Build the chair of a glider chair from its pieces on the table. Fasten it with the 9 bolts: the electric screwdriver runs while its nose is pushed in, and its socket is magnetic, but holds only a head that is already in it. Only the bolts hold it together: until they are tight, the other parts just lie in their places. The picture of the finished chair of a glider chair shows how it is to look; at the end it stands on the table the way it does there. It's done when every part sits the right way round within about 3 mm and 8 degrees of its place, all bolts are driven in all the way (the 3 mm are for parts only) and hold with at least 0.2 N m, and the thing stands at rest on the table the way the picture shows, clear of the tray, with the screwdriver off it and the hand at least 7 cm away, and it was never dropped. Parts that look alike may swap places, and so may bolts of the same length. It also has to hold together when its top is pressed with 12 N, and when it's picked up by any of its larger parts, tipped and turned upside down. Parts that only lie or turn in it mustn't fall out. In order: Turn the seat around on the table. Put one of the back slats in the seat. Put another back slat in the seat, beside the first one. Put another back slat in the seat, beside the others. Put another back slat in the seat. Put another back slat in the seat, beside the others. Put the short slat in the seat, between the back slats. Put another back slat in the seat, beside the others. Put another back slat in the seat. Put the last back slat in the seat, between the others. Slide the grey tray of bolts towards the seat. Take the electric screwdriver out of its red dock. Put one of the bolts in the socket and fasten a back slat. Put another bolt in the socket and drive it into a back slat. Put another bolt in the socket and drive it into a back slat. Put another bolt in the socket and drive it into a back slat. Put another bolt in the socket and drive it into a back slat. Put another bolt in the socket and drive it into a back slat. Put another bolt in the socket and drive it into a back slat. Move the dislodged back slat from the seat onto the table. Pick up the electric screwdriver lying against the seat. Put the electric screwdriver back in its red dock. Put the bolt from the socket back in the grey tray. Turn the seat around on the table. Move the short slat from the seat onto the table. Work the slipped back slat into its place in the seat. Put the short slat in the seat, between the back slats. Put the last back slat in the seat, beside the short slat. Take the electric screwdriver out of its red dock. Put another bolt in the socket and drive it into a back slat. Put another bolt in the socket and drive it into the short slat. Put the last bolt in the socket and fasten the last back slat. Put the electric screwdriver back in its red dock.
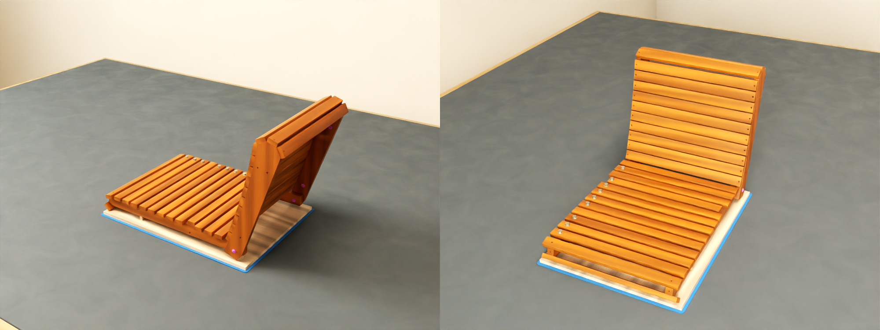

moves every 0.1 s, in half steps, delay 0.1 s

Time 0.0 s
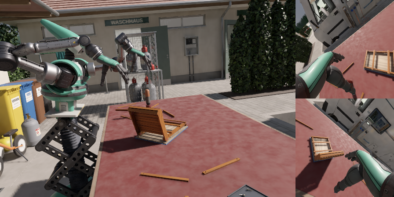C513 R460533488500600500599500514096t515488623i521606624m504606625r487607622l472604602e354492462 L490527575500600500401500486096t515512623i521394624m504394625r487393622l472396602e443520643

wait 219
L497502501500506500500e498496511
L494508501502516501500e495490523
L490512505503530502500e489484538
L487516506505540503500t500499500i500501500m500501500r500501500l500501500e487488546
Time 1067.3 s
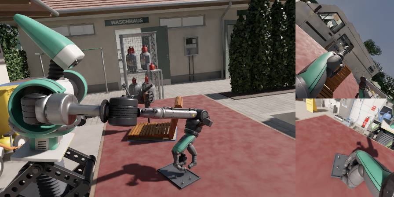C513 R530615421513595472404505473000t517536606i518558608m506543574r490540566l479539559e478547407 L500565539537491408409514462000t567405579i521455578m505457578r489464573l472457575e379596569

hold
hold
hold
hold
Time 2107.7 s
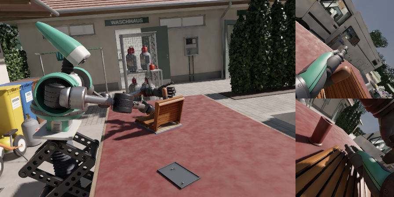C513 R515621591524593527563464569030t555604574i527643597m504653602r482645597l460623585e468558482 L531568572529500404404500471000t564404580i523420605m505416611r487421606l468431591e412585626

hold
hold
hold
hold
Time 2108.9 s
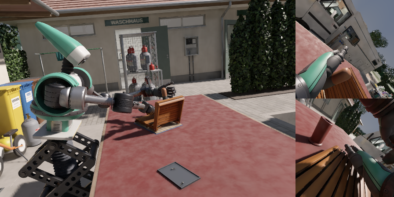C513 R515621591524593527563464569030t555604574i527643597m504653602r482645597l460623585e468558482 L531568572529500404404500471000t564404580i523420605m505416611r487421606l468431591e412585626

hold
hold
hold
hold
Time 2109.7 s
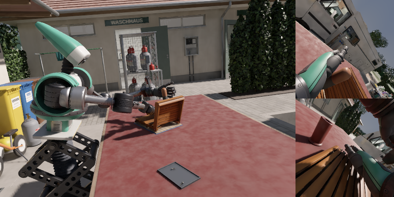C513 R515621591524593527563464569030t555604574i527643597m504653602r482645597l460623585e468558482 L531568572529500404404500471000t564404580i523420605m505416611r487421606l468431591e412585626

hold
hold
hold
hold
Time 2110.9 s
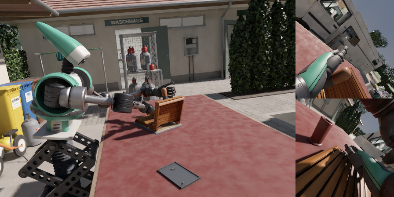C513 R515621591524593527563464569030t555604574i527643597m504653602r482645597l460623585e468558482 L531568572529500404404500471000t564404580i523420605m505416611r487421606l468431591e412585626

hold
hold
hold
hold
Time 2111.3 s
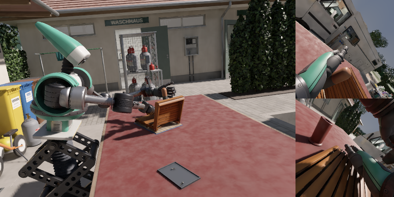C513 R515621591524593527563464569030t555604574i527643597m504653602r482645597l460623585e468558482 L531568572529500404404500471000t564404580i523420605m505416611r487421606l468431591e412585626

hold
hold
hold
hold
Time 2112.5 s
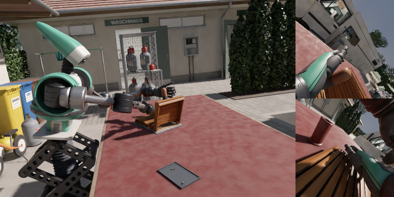C513 R515621591524593527563464569030t555604574i527643597m504653602r482645597l460623585e468558482 L531568572529500404404500471000t564404580i523420605m505416611r487421606l468431591e412585626

hold
hold
hold
hold
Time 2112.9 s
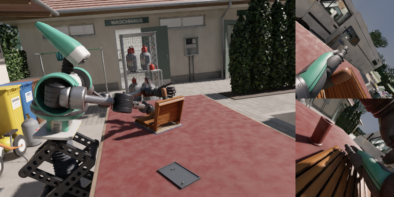C513 R515621591524593527563464569030t555604574i527643597m504653602r482645597l460623585e468558482 L531568572529500404404500471000t564404580i523420605m505416611r487421606l468431591e412585626

hold
hold
hold
hold
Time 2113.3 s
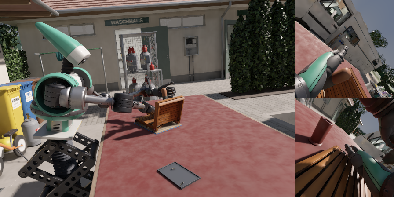C513 R515621591524593527563464569030t555604574i527643597m504653602r482645597l460623585e468558482 L531568572529500404404500471000t564404580i523420605m505416611r487421606l468431591e412585626

hold
hold
hold
hold
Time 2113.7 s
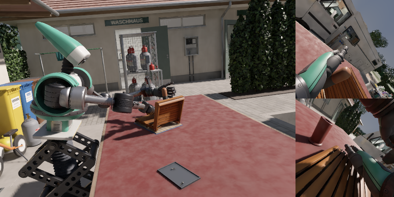C513 R515621591524593527563464569030t555604574i527643597m504653602r482645597l460623585e468558482 L531568572529500404404500471000t564404580i523420605m505416611r487421606l468431591e412585626

hold
hold
hold
hold
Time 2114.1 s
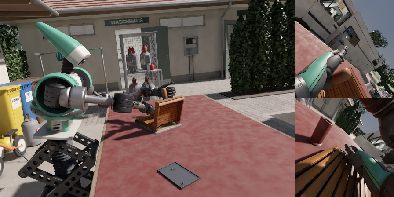C513 R515621591524593527563464569030t555604574i527643597m504653602r482645597l460623585e468558482 L531568572529500404404500471000t564404580i523420605m505416611r487421606l468431591e412585626

hold
hold
hold
hold
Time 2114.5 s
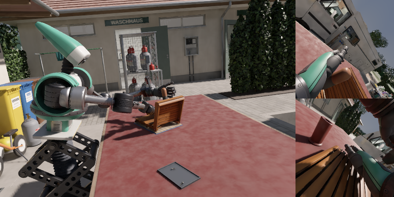C513 R515621591524593527563464569030t555604574i527643597m504653602r482645597l460623585e468558482 L531568572529500404404500471000t564404580i523420605m505416611r487421606l468431591e412585626

hold
hold
hold
hold
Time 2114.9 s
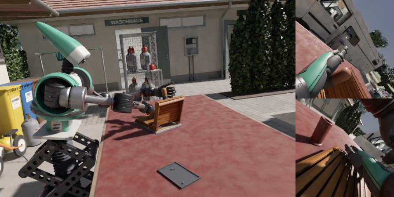C513 R515621591524593527563464569030t555604574i527643597m504653602r482645597l460623585e468558482 L531568572529500404404500471000t564404580i523420605m505416611r487421606l468431591e412585626

hold
hold
hold
hold
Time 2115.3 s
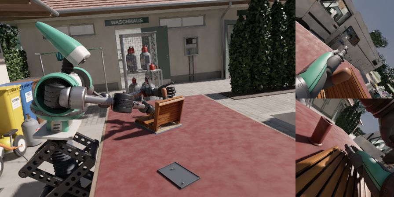C513 R515621591524593527563464569030t555604574i527643597m504653602r482645597l460623585e468558482 L531568572529500404404500471000t564404580i523420605m505416611r487421606l468431591e412585626

hold
hold
hold
hold
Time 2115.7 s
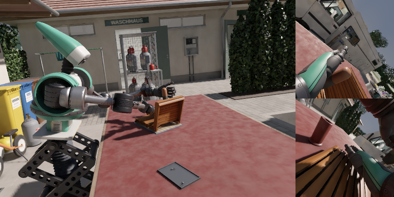C513 R515621591524593527563464569030t555604574i527643597m504653602r482645597l460623585e468558482 L531568572529500404404500471000t564404580i523420605m505416611r487421606l468431591e412585626

hold
hold
hold
R500500500
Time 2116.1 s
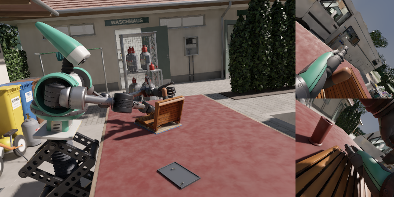C513 R515621591524593527563464569030t555604574i527643597m504653602r482645597l460623585e468558482 L531568572529500404404500471000t564404580i523420605m505416611r487421606l468431591e412585626

R500504500
R500508500
R500510500
R497508501
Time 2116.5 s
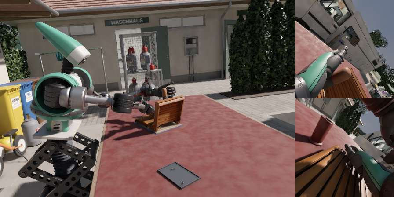C513 R515622591525593527563464569030t555604574i527643597m504653602r482645597l460623585e468559482 L531568572529500404404500471000t564404580i523420605m505416611r487421606l468431591e412585626

R497510501
R498510499
R500510500
R500508500
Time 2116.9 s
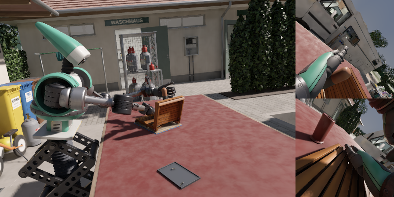C513 R515624591524593527563464569030t555604574i527643597m504653602r482645597l460623585e467560483 L531568572529500404404500471000t564404580i523420605m505416611r487421606l468431591e412585626

hold
Rt502500500
Rt499500500
Rt499500500
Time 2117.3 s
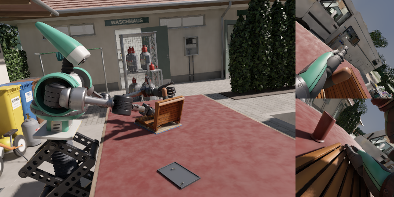C513 R515625591525593527563464569030t556604574i527643597m504653602r482645597l460623585e467561483 L531568572529500404404500471000t564404580i523420605m505416611r487421606l468431591e412585626

Rt499500500
R500500500
hold
hold
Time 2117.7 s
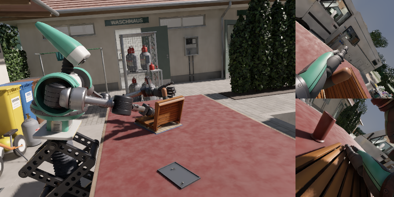C513 R515625591525593527563464569030t555604574i527643597m504653602r482645597l460623585e467561483 L531568572529500404404500471000t564404580i523420605m505416611r487421606l468431591e412585626

hold
hold
hold
hold
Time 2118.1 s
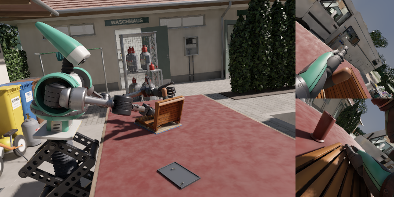C513 R515625591524593527563464569030t555604574i527643597m504653602r482645597l460623585e467561483 L531568572529500404404500471000t564404580i523420605m505416611r487421606l468431591e412585626

hold
hold
R498500499
R498504499
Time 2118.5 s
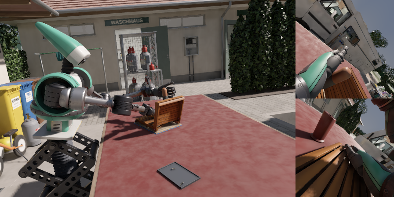C513 R515625591524593527563464569029t555604574i527643597m504653602r482645597l460623585e467561483 L531568572529500404404500471000t564404580i523420605m505416611r487421606l468431591e412585626

R500506500
R500506500t503499501
hold
Rt499500501
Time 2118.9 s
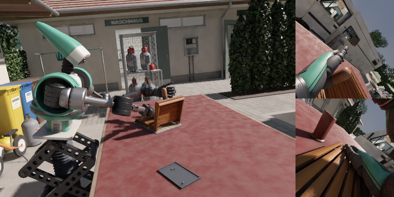C513 R515626591524593527563464569029t555604573i527643597m504653602r482645597l460623585e466561483 L531568572529500404404500471000t564404580i523420605m505416611r487421606l468431591e412585626

Rt500499501
hold
Rt501499502 L500498500
Rt499500502
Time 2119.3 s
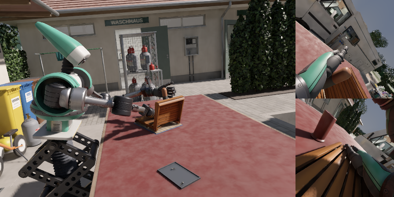C513 R515626591524593527563464569029t555605573i527643597m504653602r482645597l460623585e466562483 L531568572529500404404500471000t564404580i523420605m505416611r487421606l468431591e412585626

hold
Rt501499502
Rt501499502
hold
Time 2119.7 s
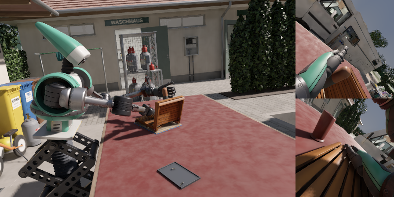C513 R515626591524593527563464568029t556604574i527643597m504653602r482645597l460623585e466562483 L531567572529500404404500471000t564404580i523420605m505416611r487421606l468431591e412585626

Rt499499502
hold
R501506498
R501508498
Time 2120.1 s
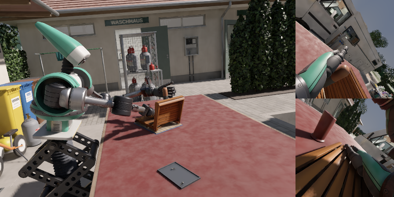C513 R515626591524593527563464569029t555604574i527643597m504653602r482645597l460623585e466562483 L531567572529500404404500471000t564404580i523420605m505416611r487421606l468431591e412585626

hold
Rt500499502
hold
L500500500
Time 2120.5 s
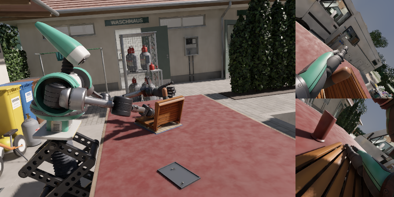C513 R515626591524593528563463569029t555605573i527643597m504653602r482645597l460623585e466562483 L531567572529500404404500471000t564404580i523420605m505416611r487421606l468431591e412585626

Rt501498503
hold
hold
hold
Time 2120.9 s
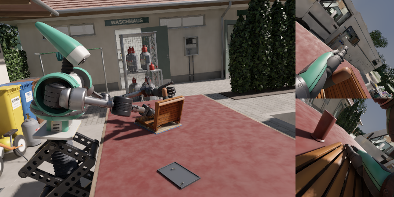C513 R515626591524593528563463569029t555605573i527643597m504653602r482645597l460623585e466562483 L530567572529500404404500471000t564404580i523420605m505416611r487421606l468431591e412585626

hold
hold
hold
hold
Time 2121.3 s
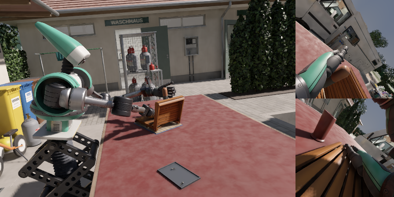C513 R515626591524593528563463568029t555605573i527643597m504653602r482645597l460623585e466562483 L531567572529500404404500471000t564404580i523420605m505416611r487421606l468431591e412585626

hold
R499510497
hold
R499510497
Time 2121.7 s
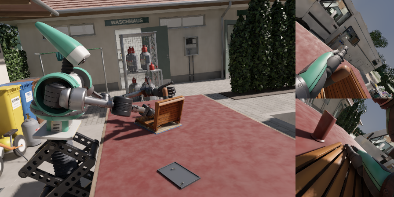C513 R515626591524593528563463568028t555605573i527643597m504653602r482645597l460623585e466562483 L530567572529500404404500471000t564404580i523420605m505416611r487421606l468431591e412585626

hold
hold
hold
Rt501498503
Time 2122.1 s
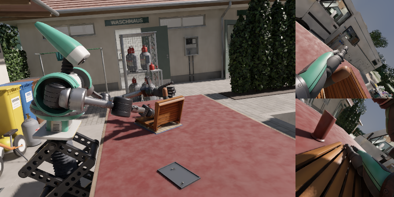C513 R514626590525593528563462568028t555605572i527643597m504653602r482645597l460623585e466563483 L530567572529500404404500471000t564404580i523420605m505416611r487421606l468431591e412585626

Rt500499502
hold
hold
hold
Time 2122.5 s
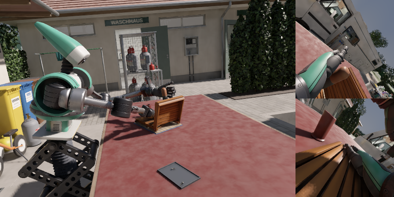C513 R515627590525592529562462568029t556605573i527643597m504653602r482645597l460623585e466563482 L530567572529500404404500471000t564404580i523420605m505416611r487421606l468431591e412585626

hold
hold
R499510504
R499512504
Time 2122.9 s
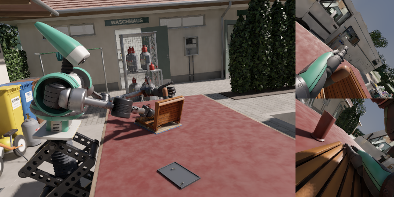C513 R515627590525592530562461568029t557604573i527643597m504653602r482645597l460623585e466563482 L530567572529500404404500471000t564404580i523420605m505416611r487421606l468431591e412585626

R501516506
hold
hold
R499514504t498499503
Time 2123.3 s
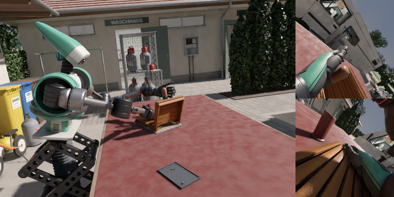C513 R515627590525592530562461568029t557605572i527643597m504653602r482645597l460623585e466564482 L530567571529501404404500471000t564404580i523420605m505416611r487421606l468431591e412585626

hold
hold
hold
hold
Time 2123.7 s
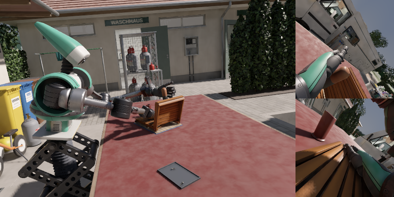C513 R514627590525592530562461568028t555605572i527643597m504653602r482645597l460623585e466564482 L530567572529500404404500471000t564404580i523420605m505416611r487421606l468431591e412585626

hold
hold
hold
Rt500498504
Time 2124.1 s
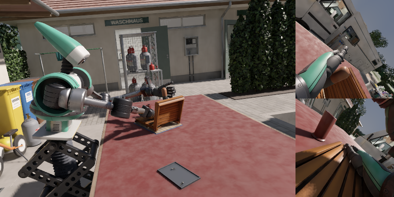C513 R514627590525592530562461568028t555605572i527643597m504653602r482645597l460623585e466564482 L530567572529500404404500471000t564404580i523420605m505416611r487421606l468431591e412585626

Rt501497505
Rt501498503
R502518504
R502520504
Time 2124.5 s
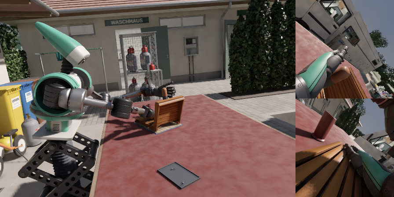C513 R514627590525592530562461568029t556605573i527643597m504653602r482645597l460623585e466564482 L530567572529500404404500471000t564404580i523420605m505416611r487421606l468431591e412585626

R502520504
hold
R502502504500500500500
R501502503
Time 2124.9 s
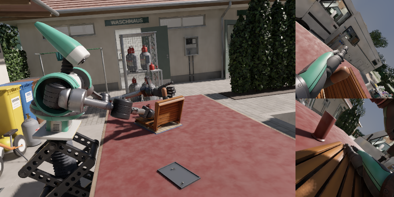C513 R515627590525592531562460568028t556605572i527643597m504653602r482645597l460623585e466564481 L530567572529500404404500471000t564404580i523420605m505416611r487421606l468431591e412585626

Rt499499503
R502504504
hold
hold
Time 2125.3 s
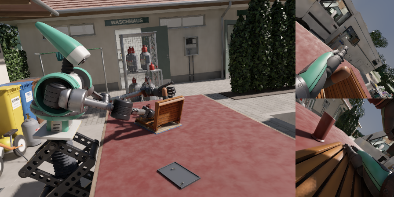C513 R515627590525591533561459568029t557604573i527643597m504653602r482645597l460623585e466565480 L531567572529500404404500471000t564404580i523420605m505416611r487421606l468431591e412585626

hold
hold
hold
hold
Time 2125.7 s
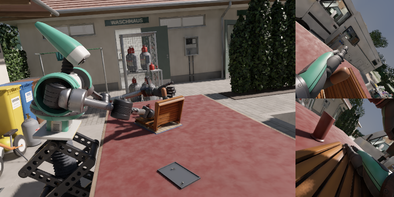C513 R515627590525591533562459567029t558604573i527643597m504653602r482645597l460623585e466565481 L530567572529500404404500471000t564404580i523420605m505416611r487421606l468431591e412585626

hold
hold
R499504502
hold
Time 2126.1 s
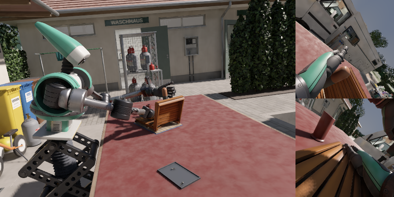C513 R515627590525591533561459567029t557604573i527643597m504653602r482645597l460623585e466565481 L530567572529500404404500471000t564404580i523420605m505416611r487421606l468431591e412585626

Rt497500502
R501504503496500499500
hold
R501504503t499500502
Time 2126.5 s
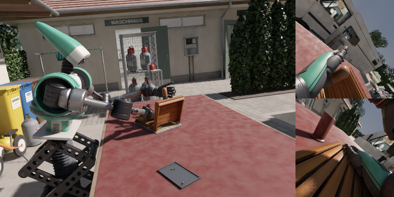C513 R515627590525591532561459568029t556604573i527643597m504653602r482645597l460623585e466565481 L530567572529500404404500471000t564404580i523420605m505416611r487421606l468431591e412585626

hold
hold
hold
hold
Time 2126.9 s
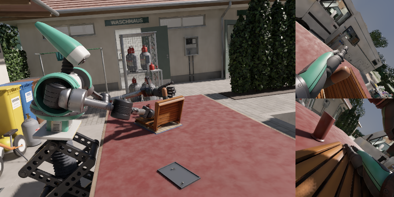C513 R515627590525591532561459568029t557604573i527643597m504653602r482645597l460623585e466565481 L531567572529500404404500471000t564404580i523420605m505416611r487421606l468431591e412585626

hold
hold
hold
hold
